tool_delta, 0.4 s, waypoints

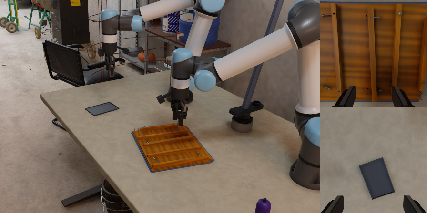R -228 585 1644, 0 100 0, 32 0 -95, 84. L 100 666 1303, 0 100 0, -32 0 95, 56. Camera 1547, 2 43 90, 100 -4 0

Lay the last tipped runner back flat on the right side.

R500500500 L504499580500500496464
